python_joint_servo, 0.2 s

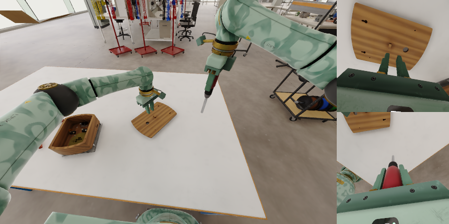R joints 106 23 -77 80 140 -131 44, 562 -119 1045, 1 2 -100, 87 -50 0, 35. L joints 90 23 -90 69 113 -99 134, 598 151 837, 0 0 -100, -84 54 0, 20. Torso joints 264. Base. Head 6 48. Camera 177 7 1297, 67 6 -74, 10 -100 0
right.servo_j([1.851, 0.409, -1.351, 1.388, 2.440, -2.287, 0.776])
right.gripper.move(0.035)
left.servo_j([1.570, 0.406, -1.569, 1.205, 1.970, -1.730, 2.343])
left.gripper.move(0.020)
torso.move(0.264)
base.move(0.000, 0.000, 0.000)
head.move(0.096, 0.833)

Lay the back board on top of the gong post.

right.servo_j([1.853, 0.409, -1.351, 1.388, 2.443, -2.288, 0.777])
right.gripper.move(0.024)
left.servo_j([1.557, 0.371, -1.570, 1.189, 1.944, -1.714, 2.322])
